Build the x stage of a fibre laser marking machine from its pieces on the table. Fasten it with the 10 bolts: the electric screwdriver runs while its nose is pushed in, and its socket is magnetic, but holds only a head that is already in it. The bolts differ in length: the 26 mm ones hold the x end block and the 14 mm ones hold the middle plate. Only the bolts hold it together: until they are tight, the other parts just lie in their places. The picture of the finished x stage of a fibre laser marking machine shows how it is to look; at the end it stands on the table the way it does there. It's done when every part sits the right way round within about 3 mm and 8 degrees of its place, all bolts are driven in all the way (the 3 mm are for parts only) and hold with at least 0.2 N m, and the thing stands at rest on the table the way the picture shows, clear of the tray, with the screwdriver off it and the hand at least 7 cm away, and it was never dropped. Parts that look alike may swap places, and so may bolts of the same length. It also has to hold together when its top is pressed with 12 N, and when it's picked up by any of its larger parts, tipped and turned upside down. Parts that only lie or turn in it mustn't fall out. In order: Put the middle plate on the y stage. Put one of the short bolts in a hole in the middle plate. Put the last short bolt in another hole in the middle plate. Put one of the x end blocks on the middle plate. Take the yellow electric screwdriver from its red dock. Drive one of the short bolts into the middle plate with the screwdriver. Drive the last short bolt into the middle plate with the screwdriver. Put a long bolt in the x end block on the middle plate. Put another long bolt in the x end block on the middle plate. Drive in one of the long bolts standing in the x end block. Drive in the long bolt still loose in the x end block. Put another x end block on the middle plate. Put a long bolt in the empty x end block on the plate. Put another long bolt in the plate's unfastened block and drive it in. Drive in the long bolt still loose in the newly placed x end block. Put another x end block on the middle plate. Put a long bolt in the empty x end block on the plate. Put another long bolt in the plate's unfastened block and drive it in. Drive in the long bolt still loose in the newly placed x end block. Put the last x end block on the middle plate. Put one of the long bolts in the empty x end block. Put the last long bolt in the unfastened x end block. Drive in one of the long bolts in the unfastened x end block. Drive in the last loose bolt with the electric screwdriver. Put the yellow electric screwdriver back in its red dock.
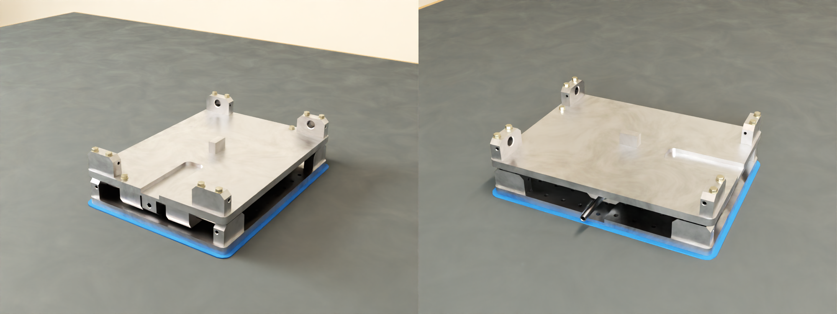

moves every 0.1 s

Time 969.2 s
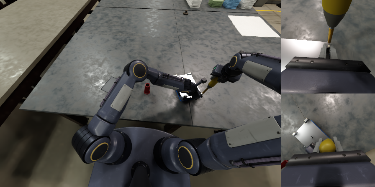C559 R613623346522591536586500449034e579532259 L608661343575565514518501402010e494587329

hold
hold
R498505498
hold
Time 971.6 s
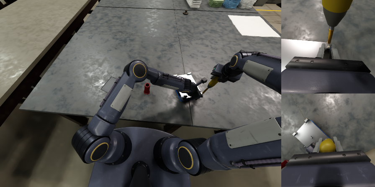C559 R612622346522591536586500448034e579532258 L608661343575565514518500402020e494588329

R498489498
R499492499
R499495500
R499497499
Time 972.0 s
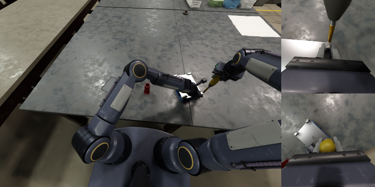C559 R612619346522591536586500448034e579532257 L608661343575565514518500402020e494588329

hold
hold
hold
L497498499
L494495498
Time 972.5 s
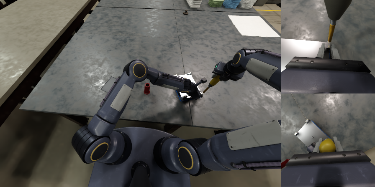C559 R612619346522591536586500448034e579532256 L607661343575565514518500402020e494587329

L491492498
L489491497
L488491498
L490493497
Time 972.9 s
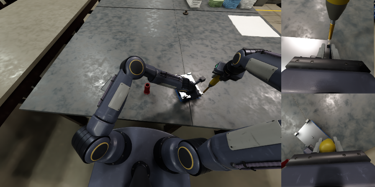C559 R612619346522591536586500448034e579532256 L603657342575565514518500402020e491582329

L494495497
hold
hold
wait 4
R497495499
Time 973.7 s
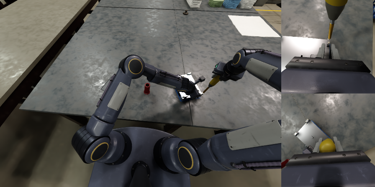C559 R612619346522591536586500448034e579532256 L602657342575565514518500402020e490580329

R493488498
R490485497
R489490497
R491499498
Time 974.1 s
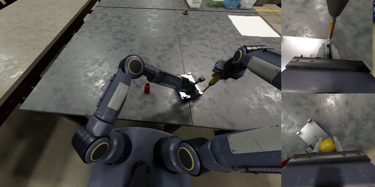C559 R609615345522591536586500448034e579532253 L603657342575565514518500402020e490580329

R494504499
R497505499
R499504498
hold
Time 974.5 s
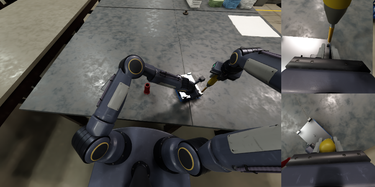C559 R608617345522591536586500448034e579532254 L602657342575565514518500402020e490580329

R499499499
hold
hold
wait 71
R499500499
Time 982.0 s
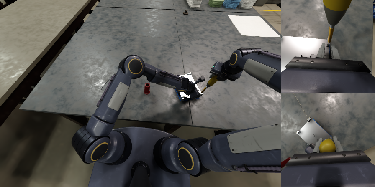C559 R608618345522591536586500448034e579532254 L602657342575565514518500402020e490580329

R498504499
R498508499
R499509499
R498509499
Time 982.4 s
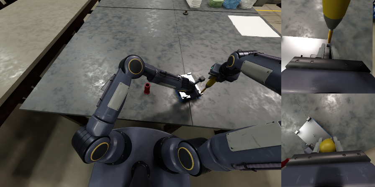C559 R608621345522591536586500448034e579532256 L603657342575565514518500402020e490581329

hold
L499499500
hold
hold
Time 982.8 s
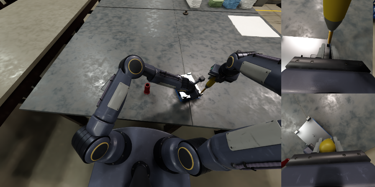C559 R608622345522591536586500448034e579532257 L603657342575565514518500402020e490581329

R499504499
L499499499
hold
hold
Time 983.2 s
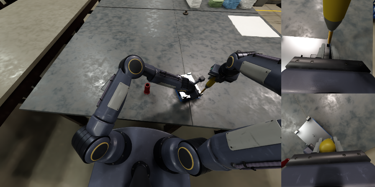C559 R608622346522591536586500449034e579532257 L603657342575565514518500402020e490581329

hold
hold
hold
R498504499
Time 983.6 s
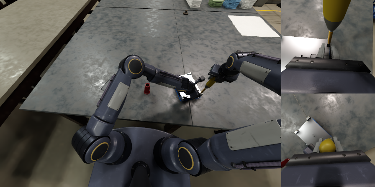C559 R608622346522591536586500449034e579532257 L603657342575565514518500402020e490581329

hold
R499504499
R499505499
hold
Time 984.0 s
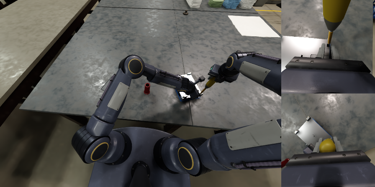C559 R608622346522591535586499449034e579532257 L603657342575565514518500402020e490581329

hold
hold
hold
hold
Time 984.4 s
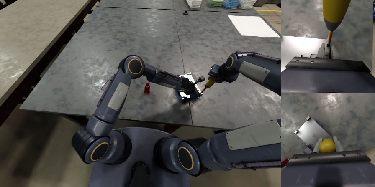C559 R608622346522591536586500449034e579532257 L603657342575565514518500402020e490581329

hold
hold
hold
hold
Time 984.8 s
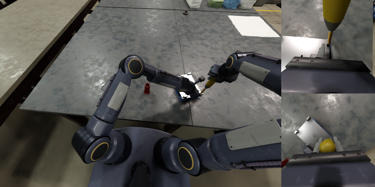C559 R608622346522591535586499449034e579532257 L603657342575565514518500402020e490581329

hold
hold
R499504498
R499505498
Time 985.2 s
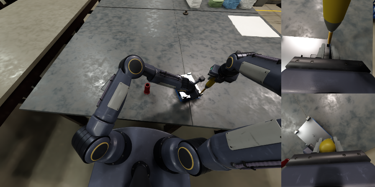C559 R608622345522591536586500449034e579532257 L603657342575565514518500402020e490581329

hold
hold
R499504499
hold
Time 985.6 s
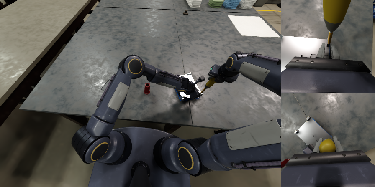C559 R608622346522591536586500449034e579532257 L603657342575565514518500402020e490581329

R498505499
hold
hold
R499504499
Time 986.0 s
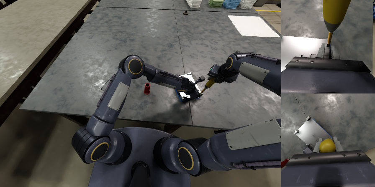C559 R608623346522591536586499448034e579532258 L603657342575565514518500402020e490581329

hold
hold
R499505499
hold
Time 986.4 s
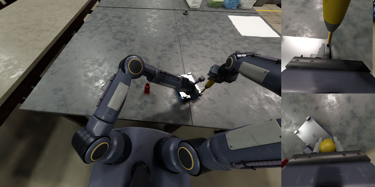C559 R608623346522591536586500449034e579532258 L603656342575565514518500402020e490581329

hold
hold
hold
hold
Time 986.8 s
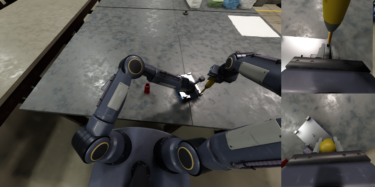C559 R608623346522591536586499449034e579532258 L603657342575565514518500402020e490581329

hold
hold
hold
hold
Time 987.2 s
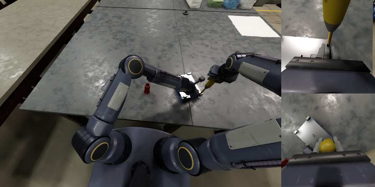C559 R608623346522591536586500449034e579532258 L603657342575565514518500402020e490581329

hold
R498505498
hold
hold
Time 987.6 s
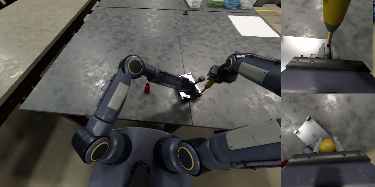C559 R608623346522591536586499449034e579532258 L603656342575565514518500402020e490581329

R499504499
hold
hold
hold
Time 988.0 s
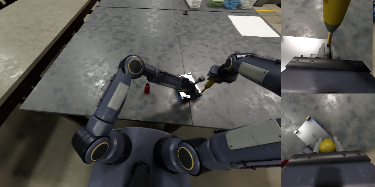C559 R608623346522591536586499449034e579532258 L603657342575565514518500402020e490581329

hold
hold
hold
R499505498
hold
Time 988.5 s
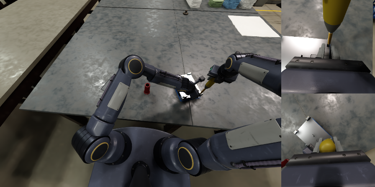C559 R608623346522591536586499449034e579532258 L603656342575565514518500402020e490581329

hold
hold
hold
hold
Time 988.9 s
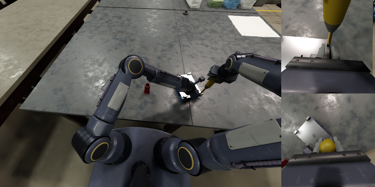C559 R608623346522591536586500449034e579532258 L603657342575565514518500402020e490581329

hold
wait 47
L498495499
L497486498500498501500
L491478495499496503500
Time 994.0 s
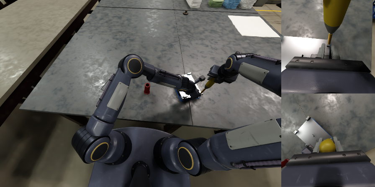C559 R608623346522591536586500449034e579532258 L602654342574565515519500402020e490579328

L479476489499495504500
R499500499 L467478485499494505500
R498492498 L461484481499493505500e483457478
R495480499500498500500 L456489479498493505500
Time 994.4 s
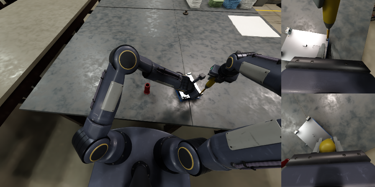C559 R608622345522591536586500449034e579532257 L590645336569570520528500404020e484562321

R488470500500495500500 L455494478498494505500
R477465502500492500500 L453495477498494505500
R464473503501491500500 L454497476498493506500
R454482505501490500500 L454498477498493506500
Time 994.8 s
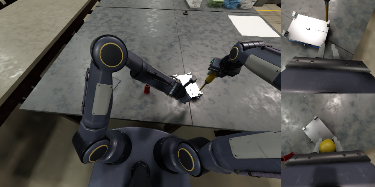C559 R600611347518591538590500457034e579532250 L571643328561575524537500407020e475548311

R448487506500489500500 L454498477498493505500
R447489506500489500500 L453498477497494505500
R448491506500489500500 L452499477497494505500
R449492505500489500500 L453499478497493505500
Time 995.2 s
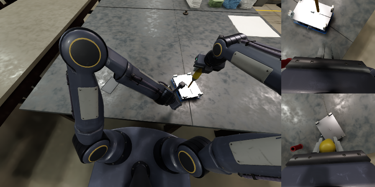C559 R578606350512591540596500472034e579531251 L552642319554580527545500411020e465540303

R449494504500489500500 L454499478498493505500
R447495504500489500500 L455499478497494505500
R446495506500489501500 L457498479497494505500
R446494507500489501500 L464497482497494505500
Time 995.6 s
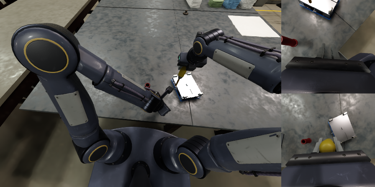C559 R557605352505591541599500488034e576531256 L534641310545584529554500416020e454534294

R447494506500489500500 L473497485498495504500
R447495506501488500500 L483498490498497503500
R448496507501488500500 L492500495
R450497507500489500500
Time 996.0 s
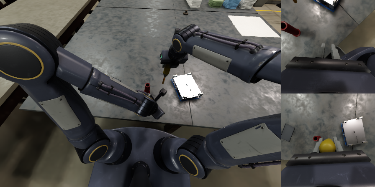C559 R535603356498591542600500504034e570530263 L526640306541587529558500418020e448532290

R448499506500489500500
R452505505500489501500
R461515503500489501500
R473527502501489500500
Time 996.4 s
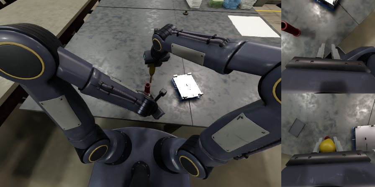C559 R515606359491591541598500520034e563531272 L526640306540587529558500418020e449532290

R488540499501489500500
R498543497500491500500
R502538497500494500500
R501528498500496500500
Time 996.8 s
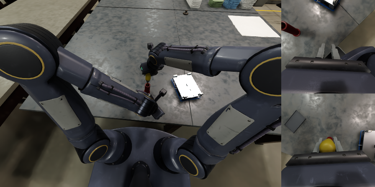C559 R512623359486591540594500533034e560533279 L526640306540587529558500418020e449532290

R501517499
R501509499
R500504499
R500501499
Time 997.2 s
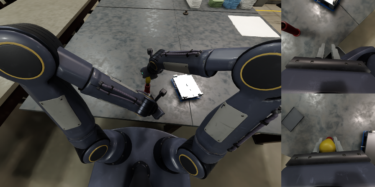C559 R512629359485591540594500535034e559534281 L526640306540587529558500418020e449532290

hold
hold
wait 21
R500501499
R500504499
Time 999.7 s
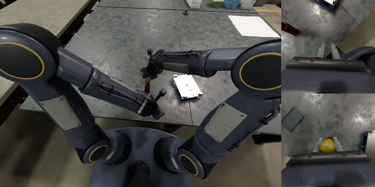C559 R512629359485591540594500534034e559534282 L526640306540587529558500418020e449532290

R500505498
R500504498
R500504499
R500505499
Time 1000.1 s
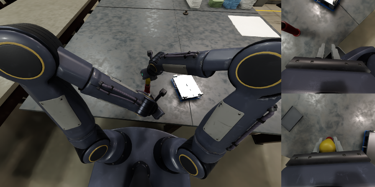C559 R512632359485591540594500534034e558534283 L526640306540587529558500418020e449532290

R501505499
R501504499
R500504499
R500502499
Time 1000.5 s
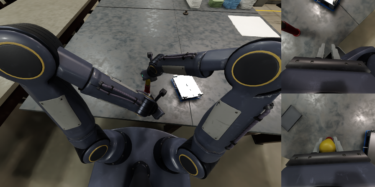C559 R512635359485591540594500534034e557535284 L526640306540587529558500418020e449532290

hold
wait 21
R500500499500500500526
hold
hold
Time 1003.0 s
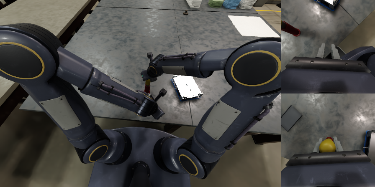C559 R512635359485590540594500534038e557535284 L526640306540587529558500418020e449532290

hold
R500500499
hold
R500499499
R500493499
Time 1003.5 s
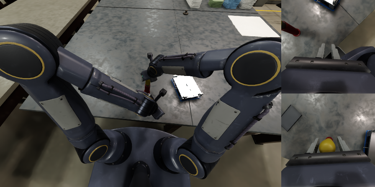C559 R512635359485591540594500534060e557535284 L526640306540587529558500418020e449532290

R500485500
R500473500
R500464499
R500456499
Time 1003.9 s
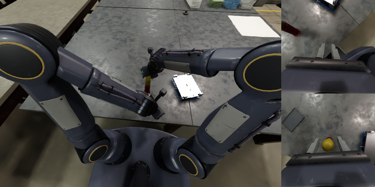C559 R512625359485590540594500534060e561533280 L526640306540587529558500418020e449532290

R500455499
R500459499
R499466499
R499475499
